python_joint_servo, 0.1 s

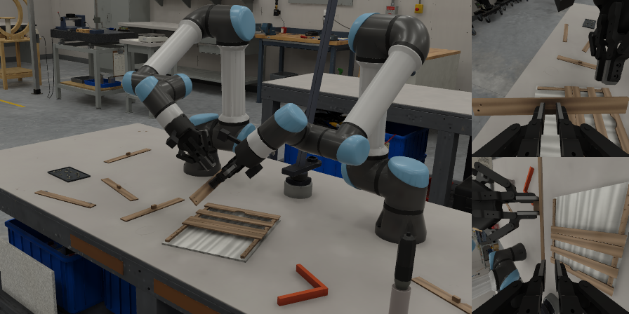R joints 12 5 113 111 45 -11, 446 -27 214, -23 66 -71, 24 -67 -70, 14. L joints 7 3 128 156 50 -52, 506 78 199, 25 -67 -70, -93 -36 2, 17. Camera 1555 1042 698, -72 -62 -29, -66 75 3
right.servo_j([0.211, 0.094, 1.979, 1.943, 0.791, -0.184])
right.gripper.move(0.014)
left.servo_j([0.117, 0.058, 2.239, 2.715, 0.877, -0.913])
left.gripper.move(0.017)

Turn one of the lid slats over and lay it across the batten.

right.servo_j([0.136, 0.055, 1.958, 1.830, 0.817, -0.201])
right.gripper.move(0.041)
left.servo_j([0.145, 0.019, 2.218, 2.602, 0.940, -0.773])
left.gripper.move(0.000)
